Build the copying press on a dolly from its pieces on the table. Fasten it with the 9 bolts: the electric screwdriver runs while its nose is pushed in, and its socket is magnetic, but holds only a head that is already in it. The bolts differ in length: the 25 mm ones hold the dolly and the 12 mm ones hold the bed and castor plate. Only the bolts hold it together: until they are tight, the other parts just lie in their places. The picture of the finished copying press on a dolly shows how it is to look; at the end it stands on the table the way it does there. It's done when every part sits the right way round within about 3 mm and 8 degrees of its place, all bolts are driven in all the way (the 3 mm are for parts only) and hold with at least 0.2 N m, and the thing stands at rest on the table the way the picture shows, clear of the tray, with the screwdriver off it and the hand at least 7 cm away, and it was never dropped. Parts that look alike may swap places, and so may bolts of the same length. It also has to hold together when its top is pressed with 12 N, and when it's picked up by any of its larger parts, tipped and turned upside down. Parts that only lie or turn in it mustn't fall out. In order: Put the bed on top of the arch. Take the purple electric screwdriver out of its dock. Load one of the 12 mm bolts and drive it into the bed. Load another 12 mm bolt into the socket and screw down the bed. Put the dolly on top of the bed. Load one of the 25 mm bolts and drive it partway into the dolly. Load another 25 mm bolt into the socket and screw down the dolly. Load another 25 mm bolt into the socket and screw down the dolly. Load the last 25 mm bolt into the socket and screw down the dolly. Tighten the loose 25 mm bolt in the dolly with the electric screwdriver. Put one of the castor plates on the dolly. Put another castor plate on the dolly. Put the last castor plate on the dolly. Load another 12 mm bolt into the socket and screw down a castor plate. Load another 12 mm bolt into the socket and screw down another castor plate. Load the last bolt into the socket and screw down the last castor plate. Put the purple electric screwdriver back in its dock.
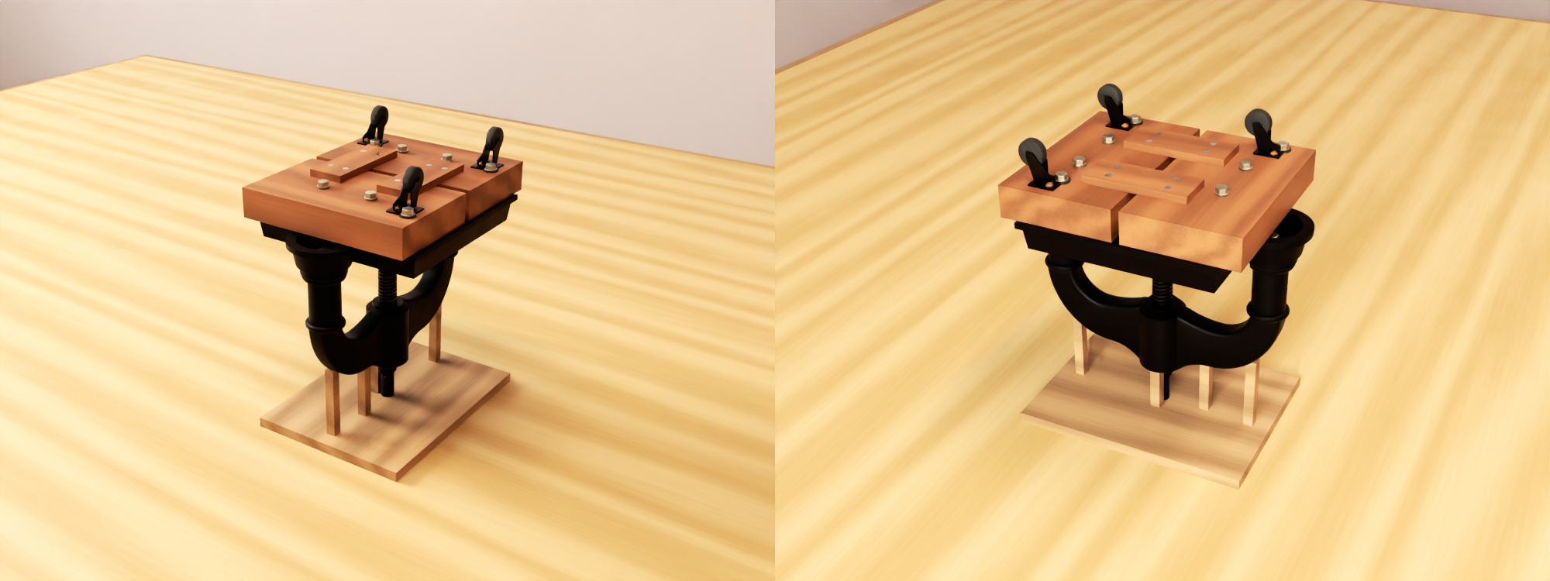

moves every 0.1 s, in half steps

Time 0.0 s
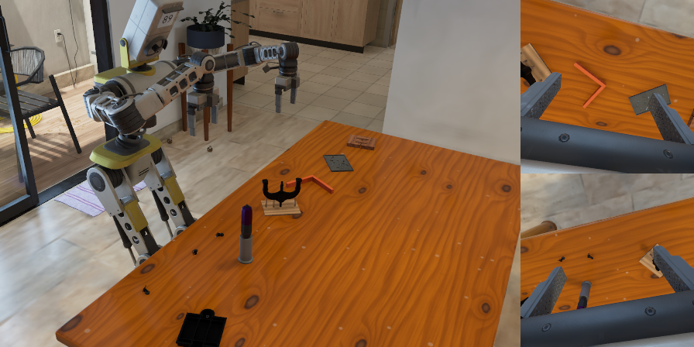C529 R466671633500600500551500586110e416643589 L537680710500600500551500586110e504646771

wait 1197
B501500499
R497500497500502500500 L499500493500502500500 B508500490
R487500487500506500500 L501500473500506500500 B522499473
R476502473500510500500 L504502448500510500500 B537499455
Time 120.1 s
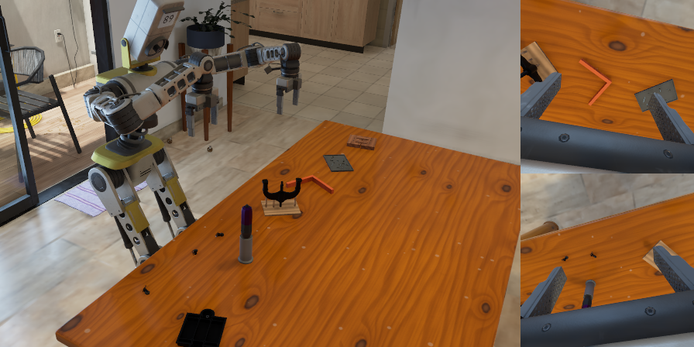C529 R465670629501600500555500583110e413643585 L540679701500600499556500583110e510646763

R470504467501512502500 L502504433501512502500 B547498444
R471502474501512502500 L497502443501512502500 B550497440
R479500487 L495500465 B547497443
R493500498 L496498493 B538498453
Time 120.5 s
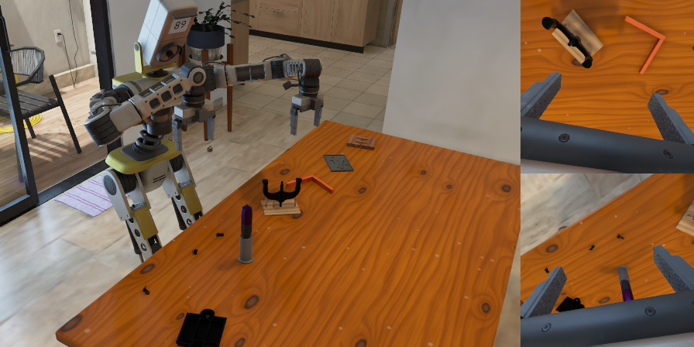C529 R461671601500600500574500567110e402644570 L552680653499600500574500567110e535645720

R512498508500496500500 L504498520499496498500 B525499469
R528498518500490500500 L511498551499490498500 B511500489
R543498527499486498500 L517498574499486498500 B508500511
R552498532499482498500 L520498587499482498500 B518501531
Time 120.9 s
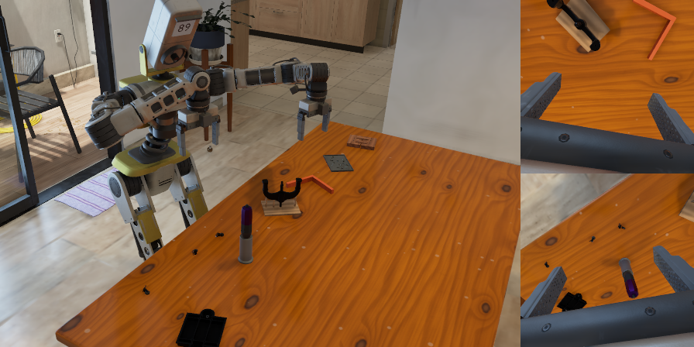C529 R468671597501600501573499568110e408644566 L557680651500600500573500568110e542646718

R557500531498482501500 L520502584498482501500 B532502547
R552504525500484503500 L514504571500484503500 B542502557
R535502520500488500500 L506502557501488502500 B545502561
R516500513502492499500 L498498533500492500500 B541502557
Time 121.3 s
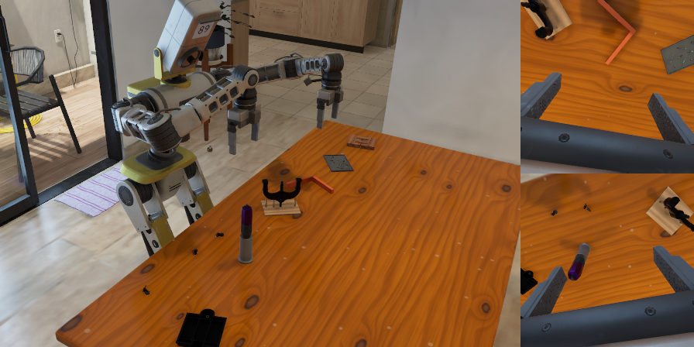C529 R503671602500600500551500586110e450643561 L574680679500600500551500586110e544649740

R501500504500498500500 L499498506500498500500 B533501545
R487498490499506498500 L502500477501506502500 B521501528
R474498475500512497500 L503498451503512500500 B508500511
R466498468502512499500 L502498439502512499500
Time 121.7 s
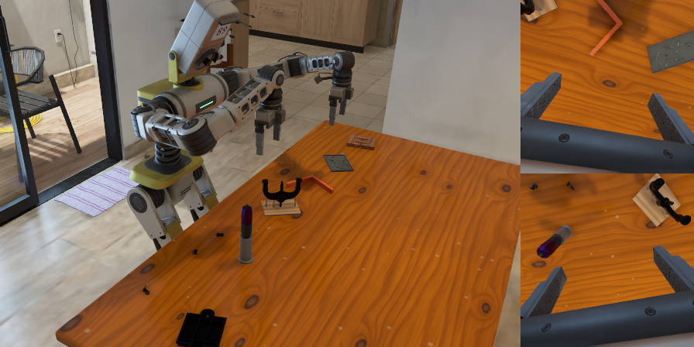C529 R517671602500600500546500589110e467643556 L583680683499600500546500589110e547648741

R470498473500510500500 L500498446499510498500
R483500483500508500500 L502500467500506500500
L504502486500504500500
R497500500
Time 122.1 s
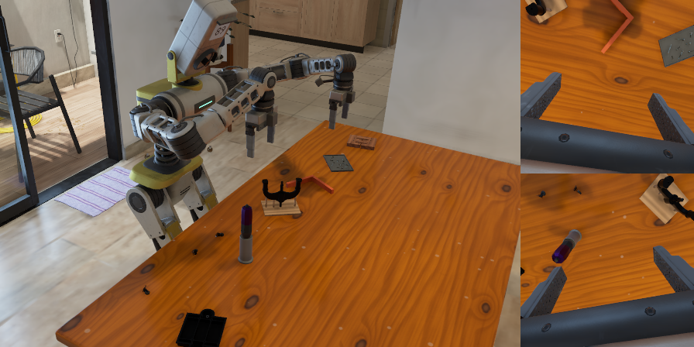C529 R512671598501600501551499586110e462644553 L582680675500600500551500586110e549647735

L499500498
hold
R502500499
hold
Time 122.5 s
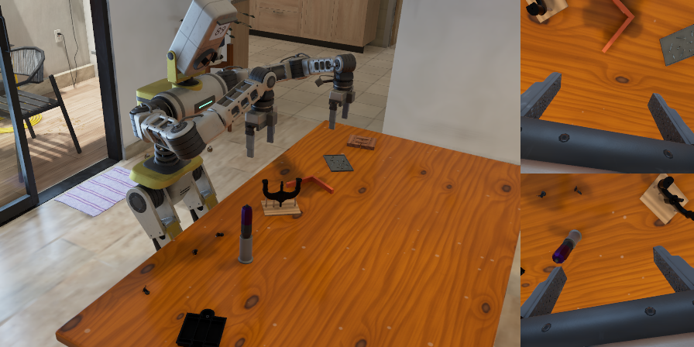C529 R511671598500600501551499586110e462644553 L582680675500600500551500586110e550647735

R500500500
hold
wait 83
R500500500500500500460
R496504493500502500460
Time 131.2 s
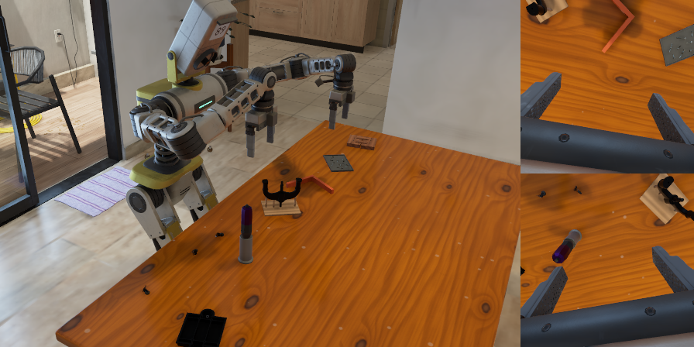C529 R511671598500600501550499586092e462644553 L582680675500600500551500586110e550647735

R493510482500506500460e481498490
R490522466500512500477e462490482
R485530450500516500500e446486475
R479540434500520500500e432486471
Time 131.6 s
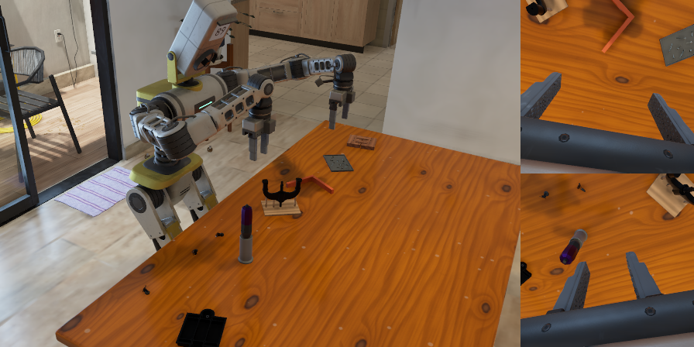C529 R509675591500600501557499582047e454643549 L582680675500600500551500586110e550647735

R475548425500524500500
R472552419500526500500e432520474
R473552416500526500500
R471550415500526500500
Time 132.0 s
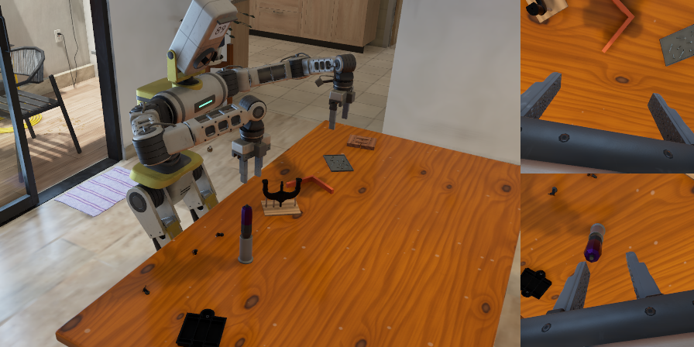C529 R504686574501600501572499570047e439646543 L582680675500600500551500586110e550647735

R471552415500526500500
R473550414500526500500
R476548414498526501500
R475550417498526501500
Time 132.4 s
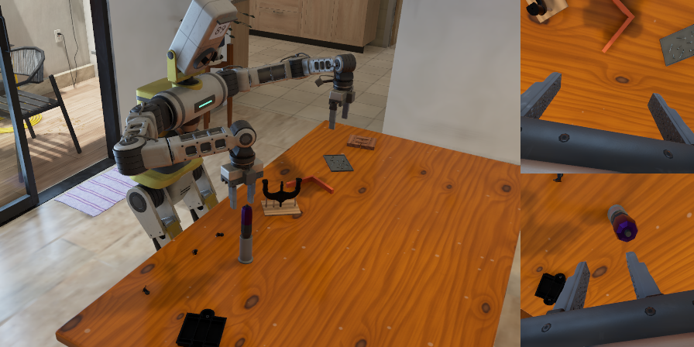C529 R498697555500600501584499554047e427652541 L582680675500600500551500586110e550647735

R475554417500526500500
R473552416499526498500
R471550415499526498500
R471548415498528501500
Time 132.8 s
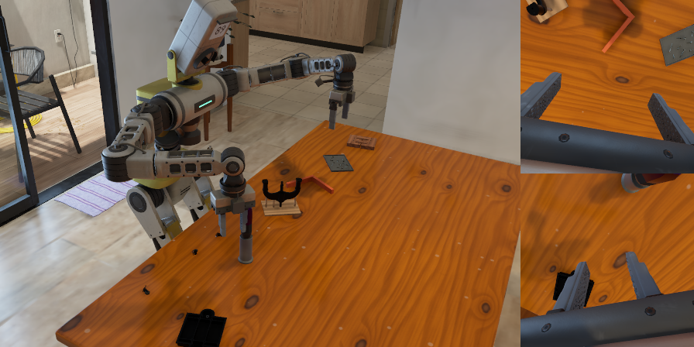C529 R492708537501600501593499537047e420656541 L582680675500600500551500586110e550647735

R473550416498528501500
R474550415500526500500
R473552414499526498500
R472552412499526498500
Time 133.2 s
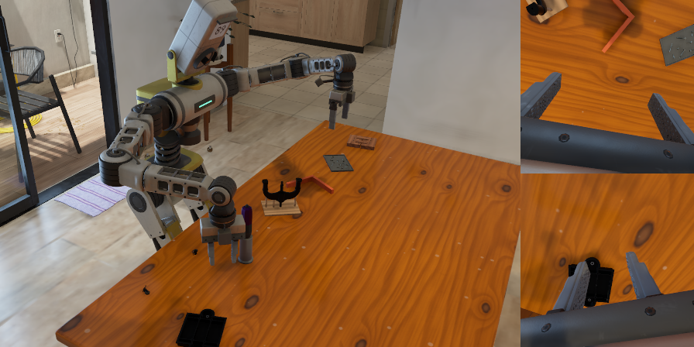C529 R486719518501600501598499517047e418659541 L582680675500600500551500586110e550647735

R470550413500526500500
R473548416498526501500
R474550418497526500500
R477546425499524498500
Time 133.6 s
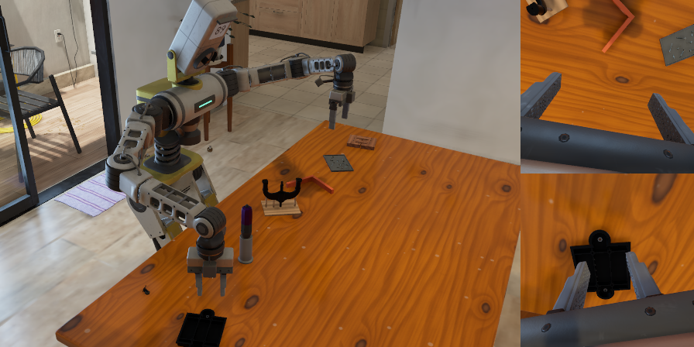C529 R480730499500600500600500498047e422663541 L582680675500600500551500586110e549647735

R481538436500520500500
R487526453498514501500
R494516471497508500500
R499508486499504498500
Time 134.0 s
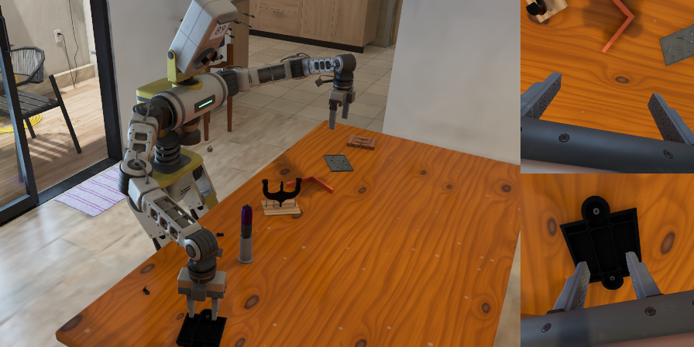C529 R476737488500600500599500486047e429667542 L582680675500600500551500586110e550647735

hold
hold
R503500500
hold
hold
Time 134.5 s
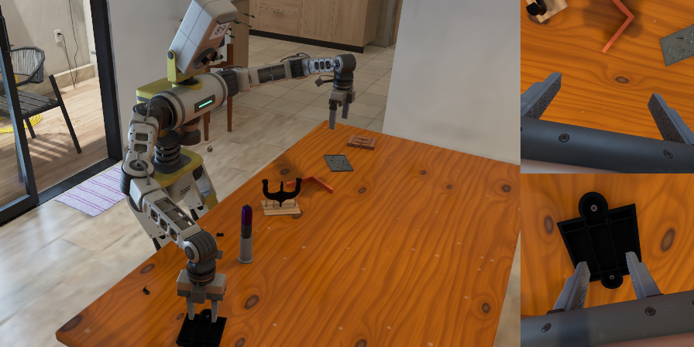C529 R476737488501600500599499485047e430667542 L582680675500600500551500586110e549647735

hold
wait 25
R498506501
R497518503
R495530504
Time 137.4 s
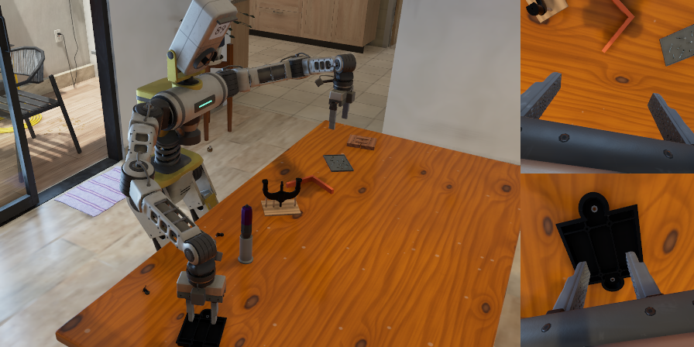C529 R476739488501600500599499485047e430668542 L582680675500600500551500586110e549647735

R495540504
R497540503
R498534501
R499526498
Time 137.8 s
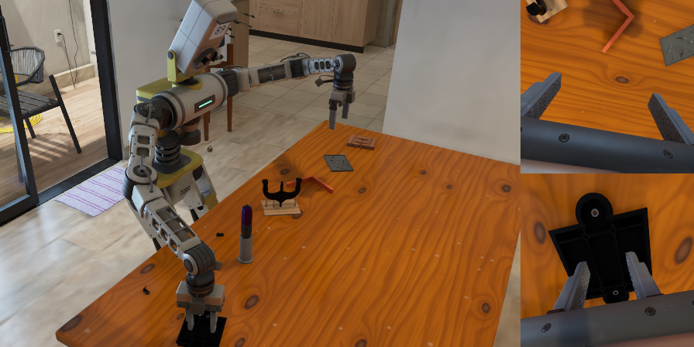C529 R475747489501600500599499485047e431671543 L582680675500600500551500586110e549647735

R497520500
R500512500500500500460
R500504500500500500460
R500500500500500500460
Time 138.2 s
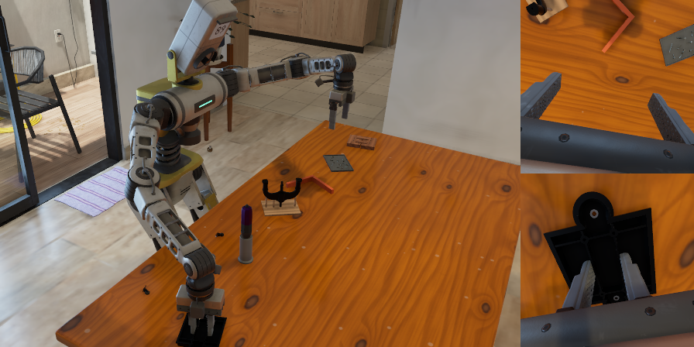C529 R475750489501600500599499485033e433673543 L582680675500600500551500586110e549647735

R500500500500500500490
R500500500500500500490
R500500500500500500490
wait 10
Re494508499
hold
hold
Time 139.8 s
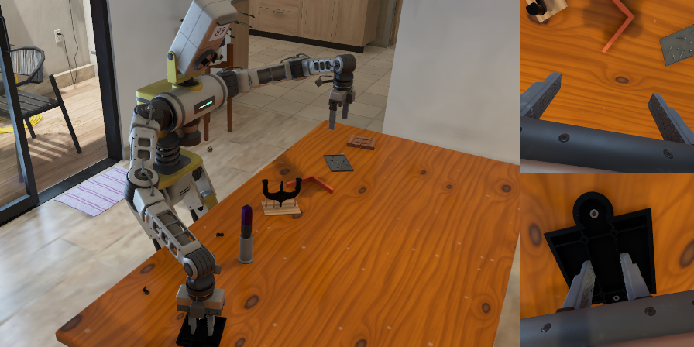C529 R475750489501600500599499485033e432674543 L582680675500600500551500586110e549648735

hold
hold
hold
hold
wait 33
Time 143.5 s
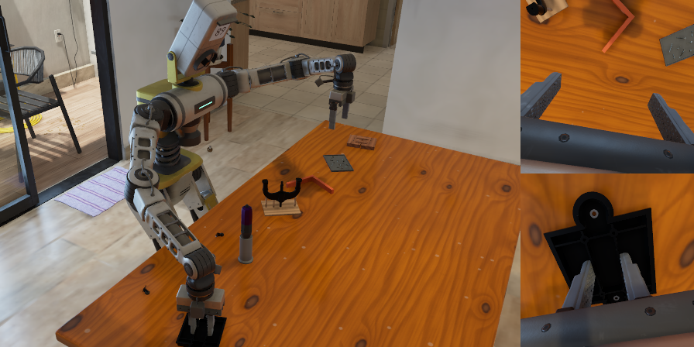C529 R475749489501600500599499485033e432674543 L582680675500600500551500586110e550648735

R500496500
R500490500
R507480505500498500500
R520470512500494500500
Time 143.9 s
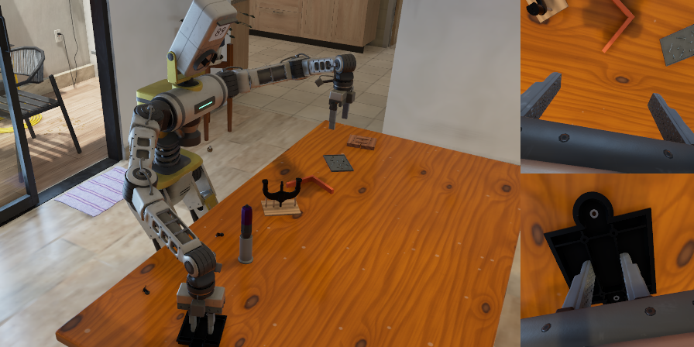C529 R476747489500600500599500487033e431673543 L582680675500600500551500586110e550648735

R539464525500488497500
R556466537502484496500
R568474548503478495500
R577480556503474495500
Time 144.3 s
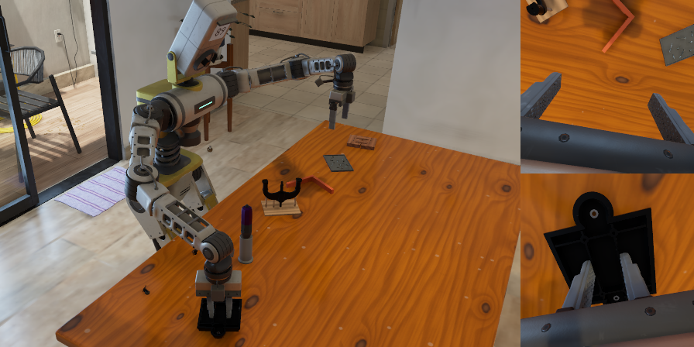C529 R489742498503600502600497501033e432671542 L582680675500600500551500586110e550648735

R582484562503472495500
R582482565503472495500
R579478567503470495500
R573476570503470495500
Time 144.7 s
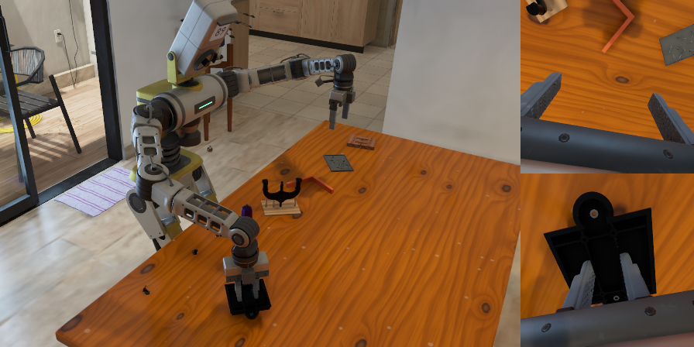C529 R506738512506600505597493522033e440670544 L582680675500600500551500586110e550648735

R569476575503470495500
R568474579502470496500
R565472582502468496500
R562474584502468496500
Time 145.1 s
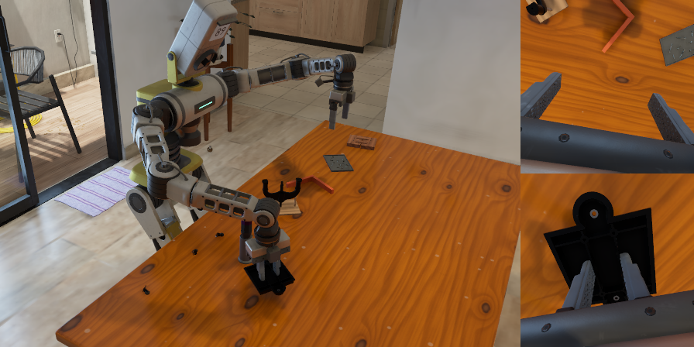C529 R520734529507599508589490544033e447670545 L582680675500600500551500586110e550648735

R556476586502468496500
R553472589500468497500
R547470591499468496500
R541470593499466496500
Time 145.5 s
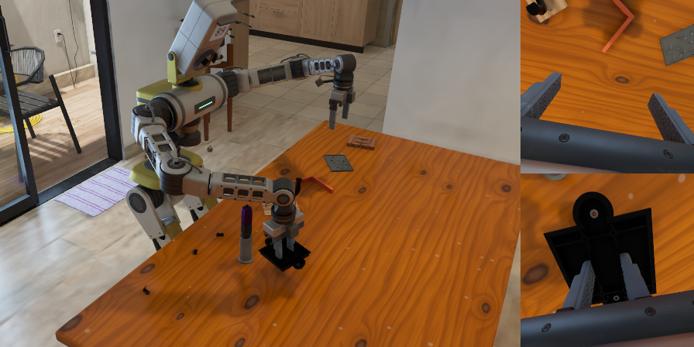C529 R531729549508599510576488564033e454669548 L582680675500600500551500586110e550648735

R534472594500466497500
R529472598499466498500
R523472597499464498500
R519474598499464498500e534484519
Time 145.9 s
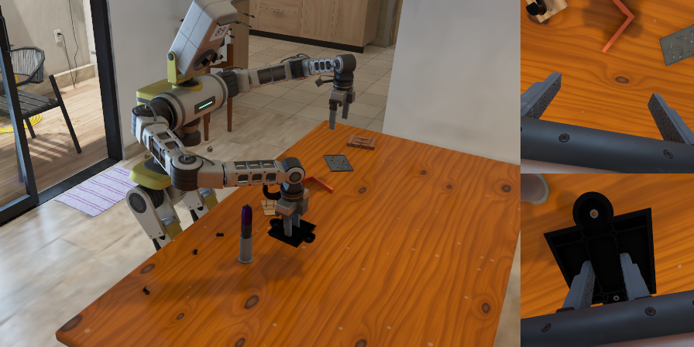C529 R537723570506599511556488582033e461667552 L582680675500600500551500586110e550648735

R512474599497462500500
R506472601496462498500
R499474599496462498500
R493476599496460501500
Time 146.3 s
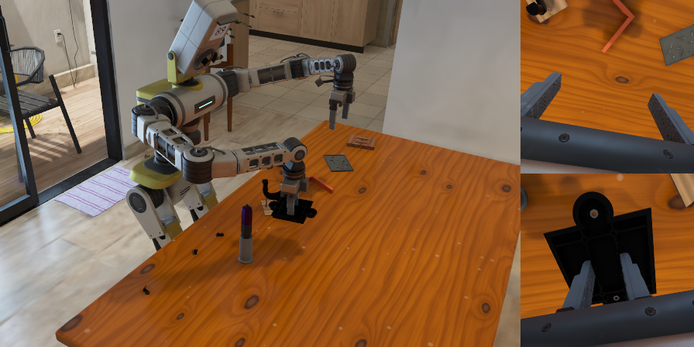C529 R538718592504600509530490595033e469664556 L582680675500600500551500586110e550647735

R485478601494458502500
R477480602493458501500
R471482591493460501500
R473488577493464501500
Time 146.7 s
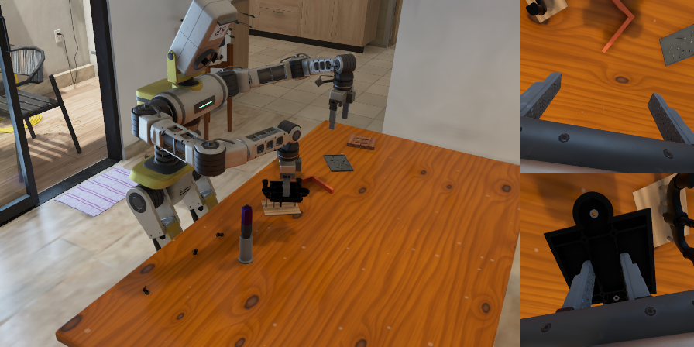C529 R533715612501600504499496600033e476662563 L582680675500600500551500586110e550647735

R477492557494472502500
R483494540496480501500
R489494525498490501500
R495496509500496500500
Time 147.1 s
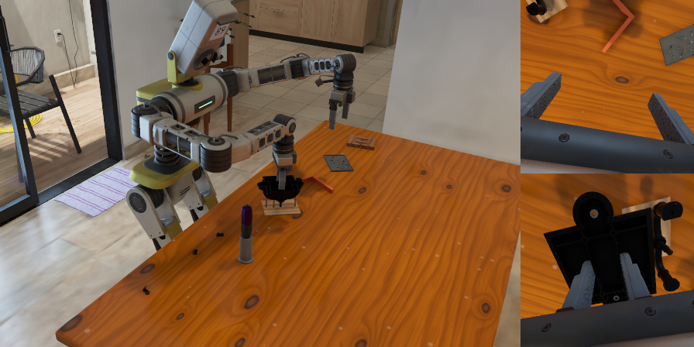C529 R530714620500600501487499599033e480661567 L582680675500600500551500586110e550647735

hold
hold
hold
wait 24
R501496507
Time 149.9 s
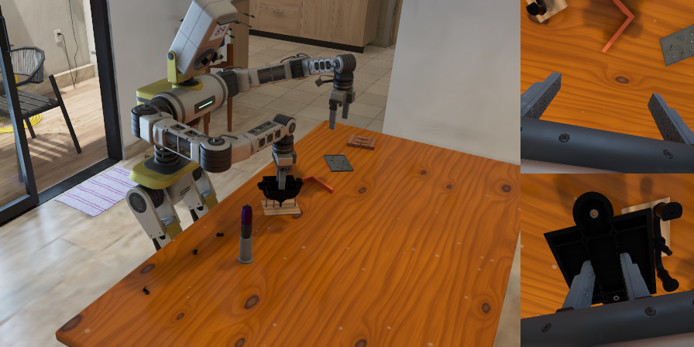C529 R530714620500600501487499599033e480661567 L582680675500600500551500586110e550647735

R502498519
R505498537
R507500556
R509502570
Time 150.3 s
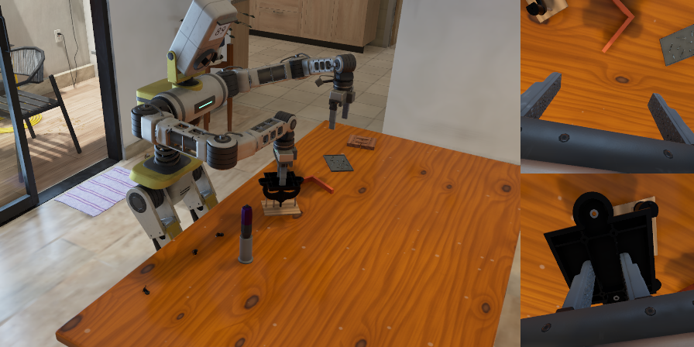C529 R531715629500600501487499599033e484661572 L582680675500600500551500586110e549647735

R509504573
R508504566
R506508552500500500500
R505512535
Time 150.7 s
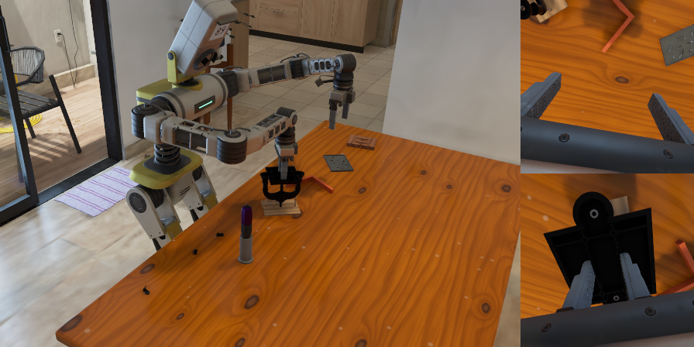C529 R533717642500600501487499599033e490662582 L582680675500600500551500586110e550647735

R501512517
R498506504
R499500498
hold
hold
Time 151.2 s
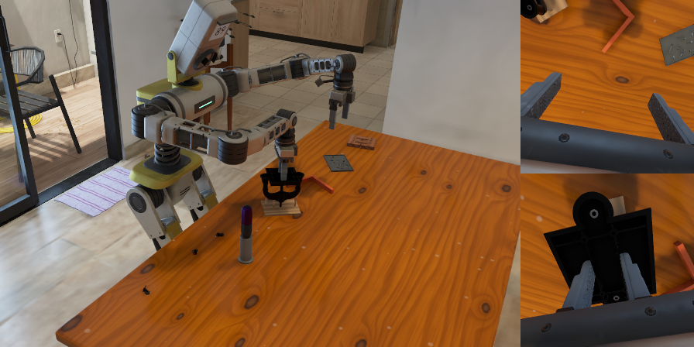C529 R533719643500600501487499599033e491663584 L582680675500600500551500586110e549647735

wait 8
R500498500
R498500501
R498502501
R500502500
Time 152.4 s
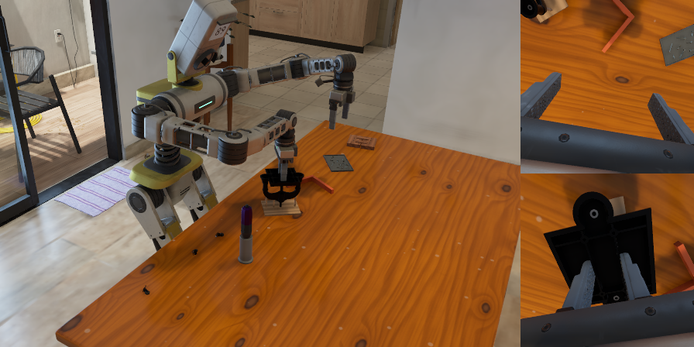C529 R532720644500600501487499599033e491664584 L582680675500600500551500586110e550647735

R500502500
R500502500
R498502501
R498502501
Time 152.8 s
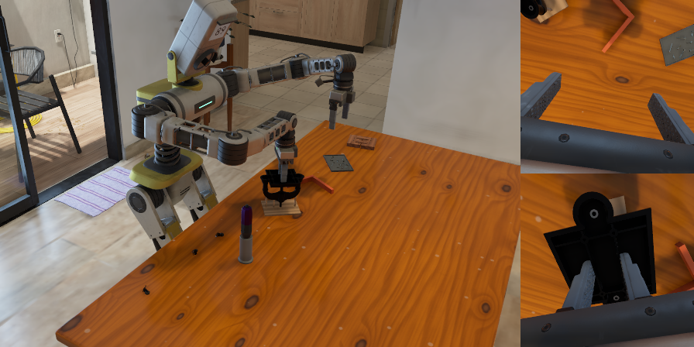C529 R533721643500600501486499599033e491664584 L582680675500600500551500586110e550647735

R498502501
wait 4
Re500492500
hold
hold
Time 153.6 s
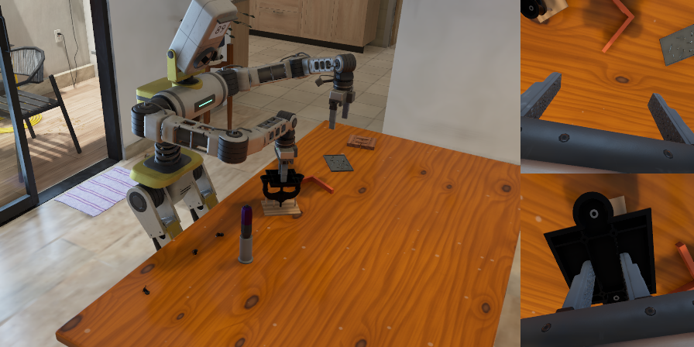C529 R533721643500600501486499599033e491663584 L582680675500600500551500586110e550647735

hold
hold
hold
hold
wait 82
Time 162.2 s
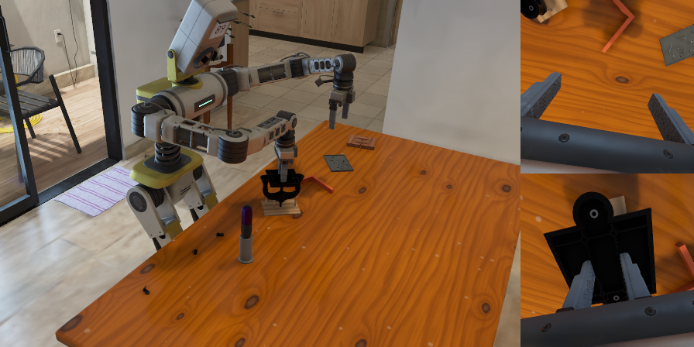C529 R533721643500600501486499599033e491663584 L582680675500600500551500586110e549647735

R498504501500500500514 L488500507
R498502501500500500510 L464500519
R498496501 L446502532
R500486500 L441500536
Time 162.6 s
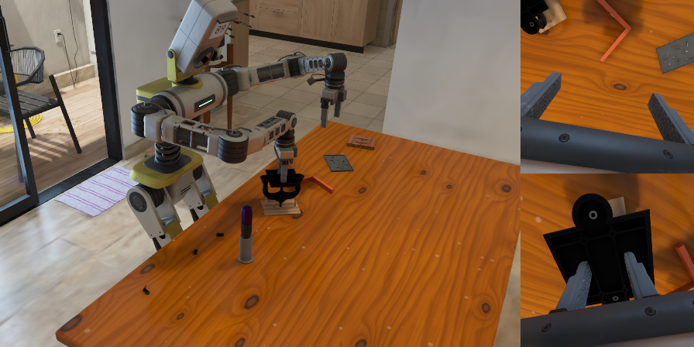C529 R532720644500600501486499599043e491663584 L574680679500600500551500586110e547648741

R498478494 L453498528
R493470485 L476498515
R484464471
R475462454
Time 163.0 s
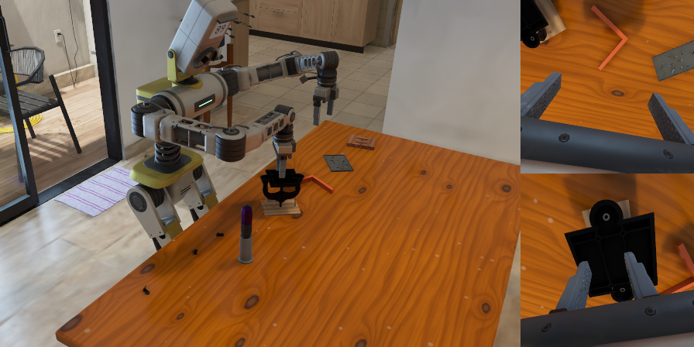C529 R530713639500600501486499599043e489659581 L569680682500600500551500586110e545648746

R463462437
R453466424
R448470415
R449472413
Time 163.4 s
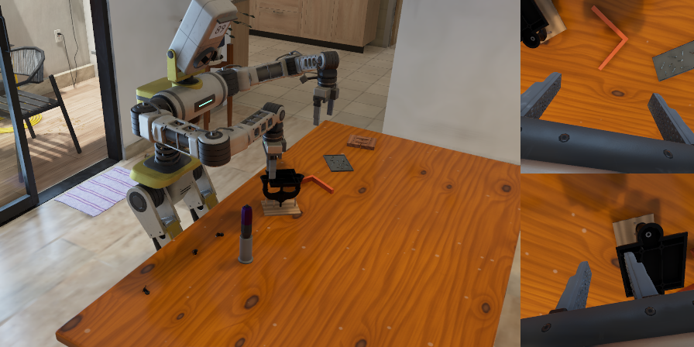C529 R520706622501600501487499599043e479656566 L569680682500600500551500586110e545648746

R449472413
R447470411
R447470411
R446470410
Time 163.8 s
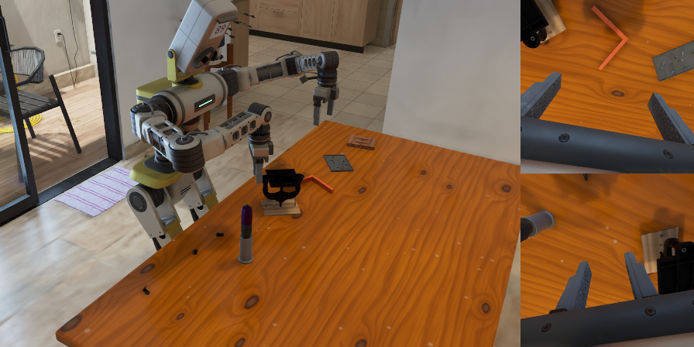C529 R509699603501600501486499599043e462654552 L569680682500600500551500586110e545648746

R450472417
R456476428
R467482441
R478488458
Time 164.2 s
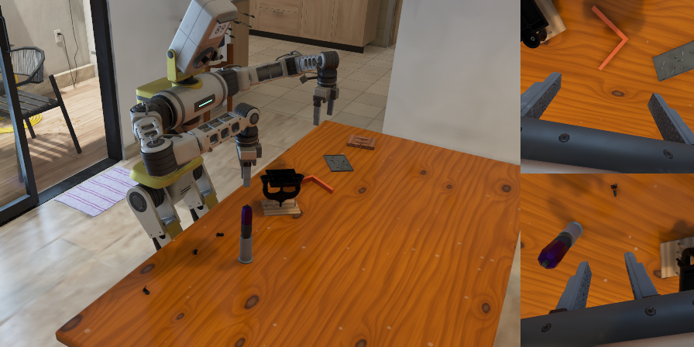C529 R500695589501600501486499599043e445653544 L569680682500600500551500586110e545648746

R488492476
R495498491
R499500498
hold
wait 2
